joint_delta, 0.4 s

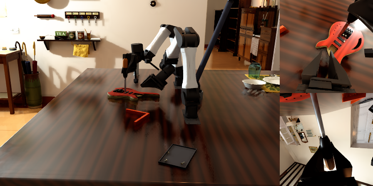R joints 27 7 134 -46 49 -4, 411 4 914, 36 93 -7, -93 37 0, 27. L joints 72 12 120 41 136 -104, 306 35 847, 71 14 -69, 15 -99 -5, 24. Camera 263 1599 1262, 4 -96 -28, -100 -4 1

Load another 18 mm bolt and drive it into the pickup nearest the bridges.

R501493492520501496490
